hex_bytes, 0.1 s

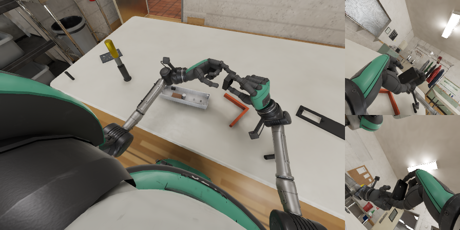R 187 311 292, -71 0 70, -24 -94 -25, 42, tips 15 8 124, 15 86 125, 6 45 63, -11 43 56, -22 42 51. L 158 312 321, 71 0 -71, -66 34 -66, 33, tips 15 -13 124, 15 -80 125, 6 -43 74, -10 -41 66, -21 -39 59. Base. Head 26 54. Camera 501, -5 88 48, 100 6 0

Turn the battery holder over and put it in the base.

800800800800800800B708008008008008008008008008008008008008008008007FA7F673C800800800A6E800800800800800800800800800800800800800800800800800800800800
